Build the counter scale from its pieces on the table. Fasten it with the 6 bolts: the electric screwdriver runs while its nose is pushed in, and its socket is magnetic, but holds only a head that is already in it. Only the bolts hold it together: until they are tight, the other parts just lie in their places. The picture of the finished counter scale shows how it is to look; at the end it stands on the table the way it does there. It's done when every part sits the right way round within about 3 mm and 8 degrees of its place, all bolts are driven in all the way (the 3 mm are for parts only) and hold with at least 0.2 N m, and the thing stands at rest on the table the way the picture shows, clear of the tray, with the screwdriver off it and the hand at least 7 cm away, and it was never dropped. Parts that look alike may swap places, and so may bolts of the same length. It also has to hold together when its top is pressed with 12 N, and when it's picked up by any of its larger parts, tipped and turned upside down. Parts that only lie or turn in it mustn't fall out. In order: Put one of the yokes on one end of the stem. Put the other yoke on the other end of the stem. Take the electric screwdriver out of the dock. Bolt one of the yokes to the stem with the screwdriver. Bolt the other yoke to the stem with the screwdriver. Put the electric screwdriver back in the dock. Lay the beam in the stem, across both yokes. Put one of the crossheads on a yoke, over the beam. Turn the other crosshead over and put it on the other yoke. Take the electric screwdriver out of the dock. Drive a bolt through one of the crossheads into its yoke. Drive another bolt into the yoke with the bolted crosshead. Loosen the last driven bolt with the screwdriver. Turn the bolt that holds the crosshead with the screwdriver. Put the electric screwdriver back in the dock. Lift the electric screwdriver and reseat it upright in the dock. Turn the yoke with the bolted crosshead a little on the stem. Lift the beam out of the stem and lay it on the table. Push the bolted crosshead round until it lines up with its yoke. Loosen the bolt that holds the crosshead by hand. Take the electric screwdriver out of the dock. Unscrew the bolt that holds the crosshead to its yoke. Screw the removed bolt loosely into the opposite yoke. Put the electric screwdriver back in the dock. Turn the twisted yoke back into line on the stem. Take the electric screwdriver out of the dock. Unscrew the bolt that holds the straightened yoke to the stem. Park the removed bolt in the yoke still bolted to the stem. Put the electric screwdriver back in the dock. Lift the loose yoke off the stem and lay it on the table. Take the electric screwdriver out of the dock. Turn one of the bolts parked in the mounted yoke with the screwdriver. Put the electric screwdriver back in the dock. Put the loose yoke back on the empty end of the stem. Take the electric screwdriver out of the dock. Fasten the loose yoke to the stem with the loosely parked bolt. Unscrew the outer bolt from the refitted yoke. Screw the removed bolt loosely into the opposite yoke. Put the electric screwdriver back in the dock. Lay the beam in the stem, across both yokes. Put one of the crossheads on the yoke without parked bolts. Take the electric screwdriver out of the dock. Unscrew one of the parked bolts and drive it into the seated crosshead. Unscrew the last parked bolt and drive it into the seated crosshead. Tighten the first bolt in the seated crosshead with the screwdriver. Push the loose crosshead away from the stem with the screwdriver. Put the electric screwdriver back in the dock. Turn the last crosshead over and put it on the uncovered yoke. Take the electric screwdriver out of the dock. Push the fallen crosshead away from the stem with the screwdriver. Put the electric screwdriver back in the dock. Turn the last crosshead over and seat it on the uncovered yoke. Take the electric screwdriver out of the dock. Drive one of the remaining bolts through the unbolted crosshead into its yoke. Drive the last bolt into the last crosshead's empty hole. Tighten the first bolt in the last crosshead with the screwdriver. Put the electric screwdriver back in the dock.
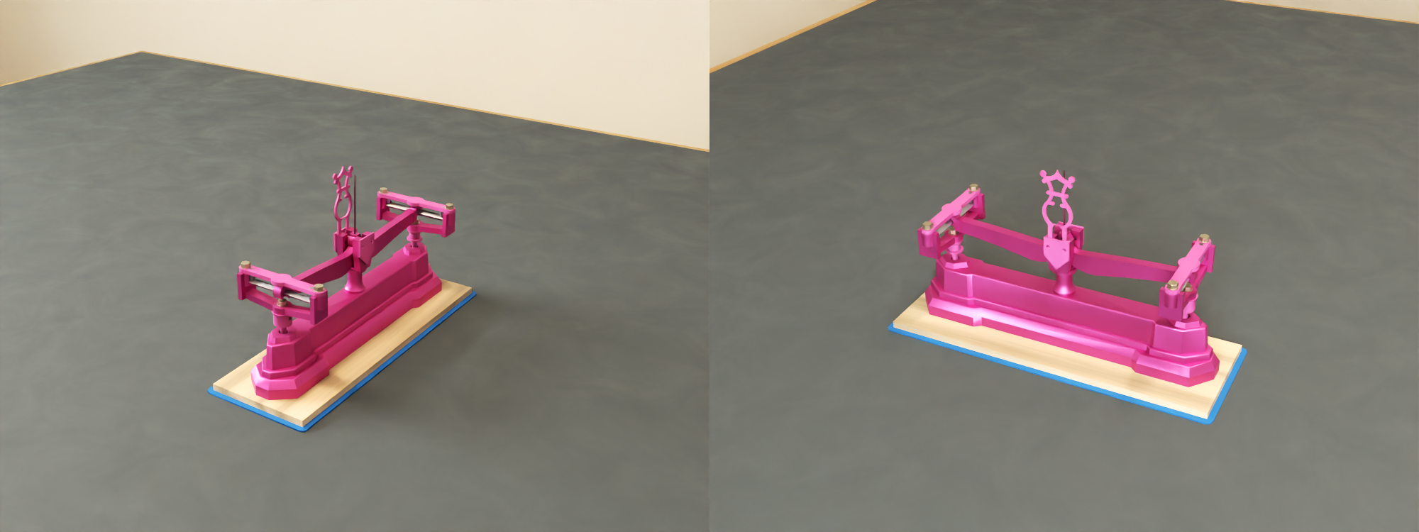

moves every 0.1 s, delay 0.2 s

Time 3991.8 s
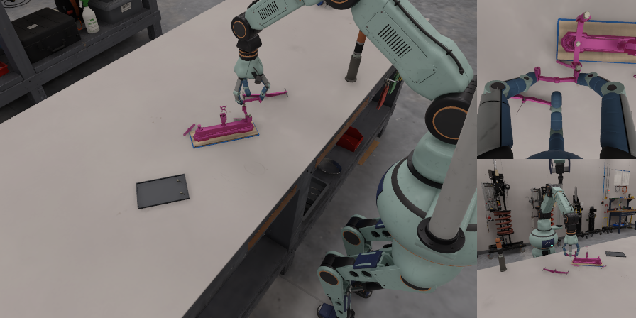C546 R506691502503600497402504518044t500459646i534522646m492505640e559580457

R501501500499499502500t499519495
R501501500499500502500t499519495
Rt499519495
R500500499t499519495
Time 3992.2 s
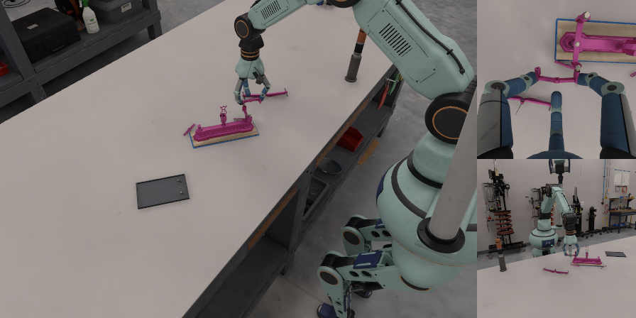C546 R506692502499600496402500518044t500459646i533522646m492505640e560579458

Rt499519495
Rt499519495
Rt499519495
Rt499519495
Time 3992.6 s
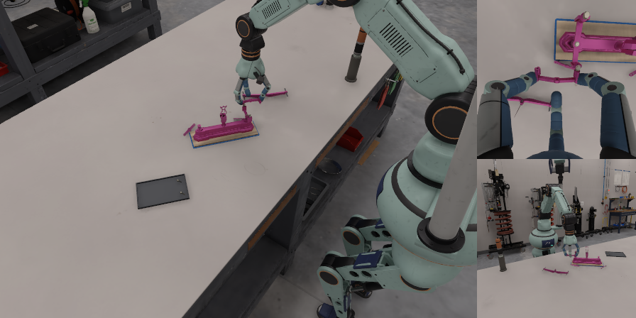C546 R506692502498600495402499518044t500459646i533522646m492505640e560579458

Rt499519495
Rt499519495
Rt499519495
Rt499519495
Rt499519495
R501501500500499501500t499519495
R501501500500499502500t499519495
R501501500499500502500t499519495
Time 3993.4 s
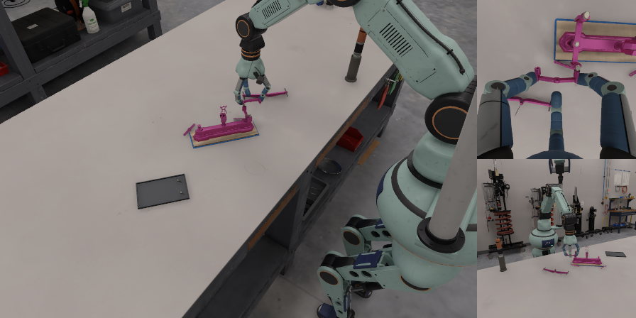C546 R506692502498600495402499518044t500459646i533522646m492505640e560579458

R501501500499500502500t499519495
R500501500499500502500t499519495
R500500499500500502500t499519495
Rt499519495i487477493
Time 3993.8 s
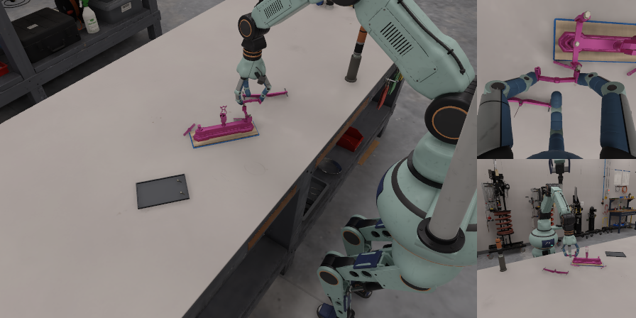C546 R506692503495600494402496518044t500459646i534522646m492505640e561579459

Rt499519495
Rt499519495
Rt499519495
Rt499519495
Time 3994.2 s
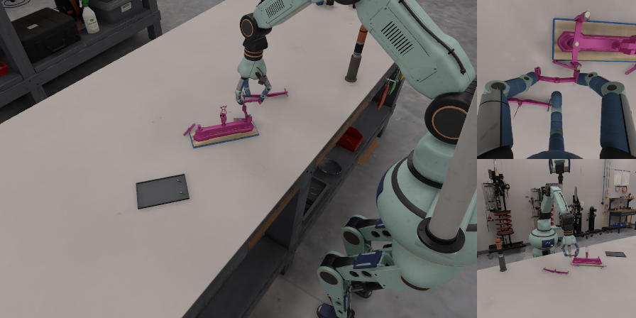C546 R506692502493600494402495518044t500459646i534522646m492505640e562578459

Rt499519495
Rt499519495
Rt499519495
Rt499519495
